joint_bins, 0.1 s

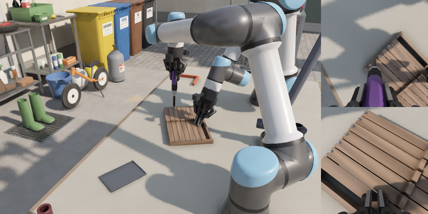R joints 35 11 143 178 80 -23, 322 -19 813, 22 38 -90, 87 -50 1, 9. L joints 42 30 73 103 91 112, 489 -141 961, 2 2 -100, -94 34 -1, 27. Camera 72 1046 1454, 34 -82 -47, -93 -38 -2

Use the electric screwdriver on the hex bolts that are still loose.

128 128 128 128 128 128 28 128 128 128 128 128 128 51
